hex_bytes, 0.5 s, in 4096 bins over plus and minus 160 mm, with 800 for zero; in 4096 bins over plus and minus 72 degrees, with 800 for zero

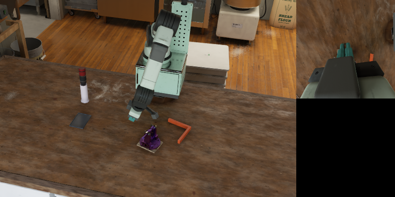R -44 1073 1301, -23 89 39, 33 -31 89, 6. Camera 1228, 2 59 81, 100 -3 0

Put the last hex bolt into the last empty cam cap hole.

36370A6929B396F872FF6
